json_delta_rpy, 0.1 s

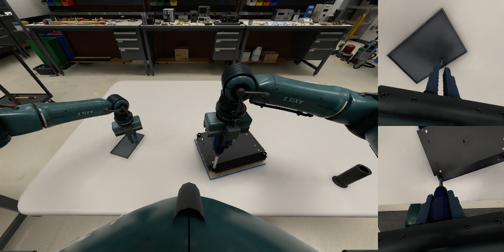R 365 -98 963, 0 0 -100, 17 -99 0, 29. L 518 263 800, 0 0 -100, 41 -91 0, 10. Base. Head 0 45. Camera 110 0 1302, 71 0 -71, 0 -100 0

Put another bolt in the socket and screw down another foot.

{"right": {"position": {"x": -0.8, "y": 0.4, "z": -0.7}, "grip": 0.00}}
